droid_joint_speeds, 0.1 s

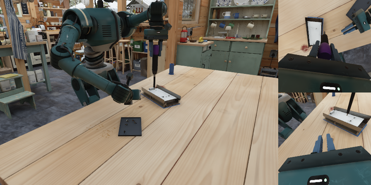R joints 55 50 -80 66 -37 83 -120, 424 -210 80, -33 85 -40, 91 40 10, 15. L joints 107 -5 -102 64 -69 86 32, 479 -88 280, 0 0 -100, -58 -82 0, 35. Torso joints 398. Base. Camera 939 -918 436, -52 77 -36, 83 56 0

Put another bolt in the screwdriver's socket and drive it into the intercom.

[0.39, -0.02, -0.18, 0.05, -0.83, 0.07, -0.30, 0.91, -0.18, 0.28, -0.05, -0.23, -0.15, 0.04, -1.04, 1.00, 0.000, 0.000, 0.000, 0.00]
